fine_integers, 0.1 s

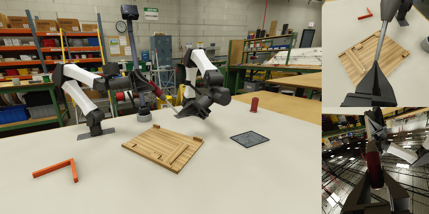R 269 -13 1026, 51 85 13, -86 52 2, 35. L 327 92 903, -10 -78 -62, -94 28 -20, 1. Camera 891 -222 1161, -88 34 -33, 38 93 -5
26883,-1291,102615,-7251,13123,8501,3491,32663,9230,90341,13424,-19880,8792,144

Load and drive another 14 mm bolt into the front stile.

26872,-1286,102596,-6431,13538,8419,2491,32549,9194,90429,13792,-19697,9729,0
